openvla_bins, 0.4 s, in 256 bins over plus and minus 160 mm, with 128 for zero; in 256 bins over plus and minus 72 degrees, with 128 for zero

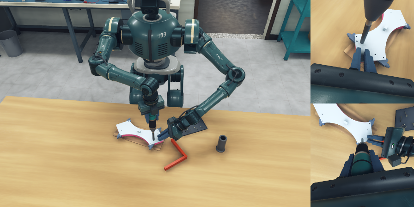R -15 73 1207, 4 69 72, 93 -30 23, 36. L 26 177 1328, -74 53 41, -12 -71 69, 9. Base. Camera 1123, -4 -70 -72

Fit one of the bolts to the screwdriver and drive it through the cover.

128 131 131 128 128 128 61 128 128 128 128 128 128 22 128 128 128
